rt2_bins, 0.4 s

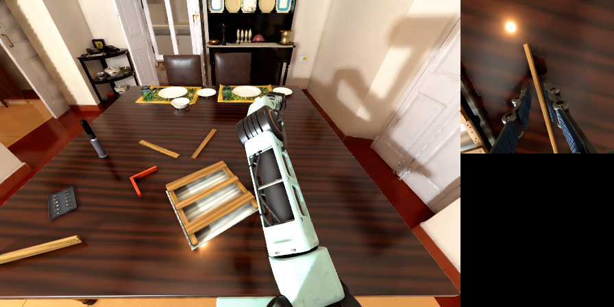R 687 -50 95, 0 0 -100, 47 -88 0, 26. Base. Camera 4 134 689, 75 -1 -66, -1 -100 0

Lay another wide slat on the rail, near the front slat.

0 129 130 108 128 128 126 206 128 128 128
